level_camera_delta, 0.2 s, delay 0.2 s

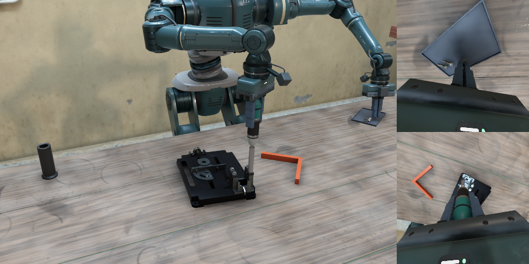R 143 421 891, 1 100 -2, -61 -1 -79, 30. L 711 629 1391, 2 98 -21, 100 0 8, 4. Base. Camera 655, 0 45 89, 100 0 0

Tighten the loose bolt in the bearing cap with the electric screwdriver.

R500505500501500500470 L499507501500500500514 B500500500
